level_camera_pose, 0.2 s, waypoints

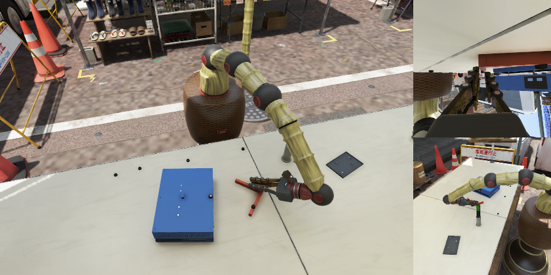R 171 922 641, -78 41 47, -52 0 -85, 11. Base. Camera 961, -3 70 71, 100 4 0
R543730410422541547448500415011 B500500500

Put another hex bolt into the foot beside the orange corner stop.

R543731410422541547448500414011
